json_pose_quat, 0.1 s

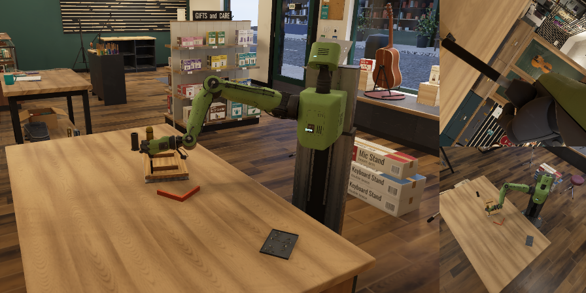R 492 -682 161, -3 -100 -4, 100 -3 -3, 0, tips 35 64 103, 20 37 68, 5 36 68, -10 33 62. Base. Camera 1738 404 750, -82 -45 -34, -48 88 1
{"arm": {"position": [0.492, -0.682, 0.161], "rotation": [0.475, 0.509, 0.511, -0.505], "gripper": 0.000, "thumb": [0.035, 0.064, 0.103], "index": [0.020, 0.037, 0.068], "middle": [0.005, 0.036, 0.068], "ring": [-0.010, 0.033, 0.062]}, "base": [0.000, 0.000, 0.000]}

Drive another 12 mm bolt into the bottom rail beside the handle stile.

{"arm": {"position": [0.491, -0.682, 0.160], "rotation": [0.474, 0.509, 0.512, -0.504], "thumb": [0.035, 0.065, 0.102], "index": [0.021, 0.047, 0.057], "middle": [0.005, 0.044, 0.059], "ring": [-0.010, 0.042, 0.055]}}
